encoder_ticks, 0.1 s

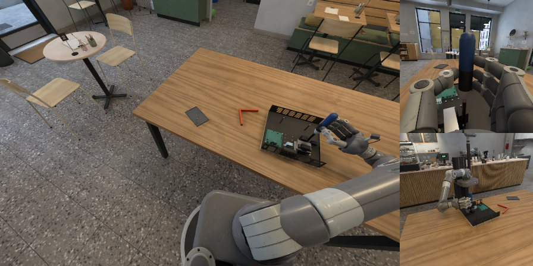R joints 63 75 12 59 12 142 -97, 575 -344 180, 49 86 15, 87 -49 -1, 26, tips 0 -26 176, 30 22 177, 0 23 177, -30 23 178. Torso joints 690. Base. Head 12 56. Camera 9 171 787, 55 12 -83, 21 -98 0
2764,2901,2184,2720,2179,3667,941,26,0,-26,176,30,22,177,0,23,177,-30,23,178,690,0,0,2048,2184,2685

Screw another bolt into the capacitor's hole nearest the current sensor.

2764,2902,2184,2720,2179,3666,941,11,0,-2,166,30,10,172,0,9,172,-30,9,173,690,0,0,2048,2184,2685
